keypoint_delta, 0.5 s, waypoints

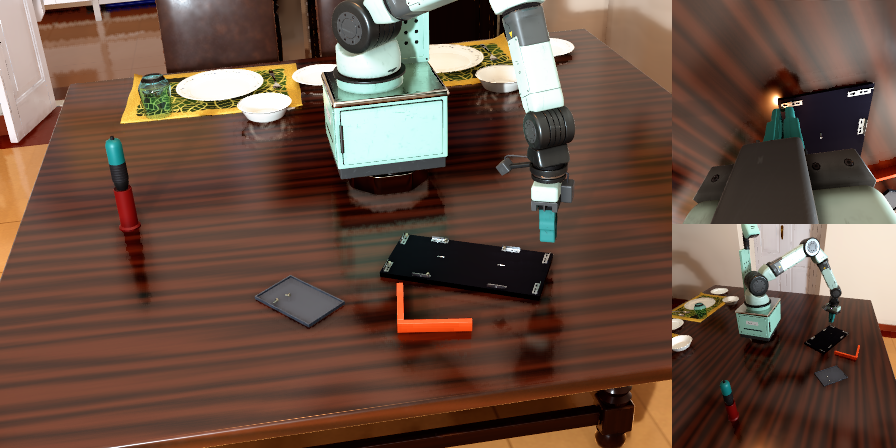R 356 887 1497, 4 100 -2, -36 0 -93, 6. Camera 947, -3 49 87, 100 6 0

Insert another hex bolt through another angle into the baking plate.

R492509504497499494502499506
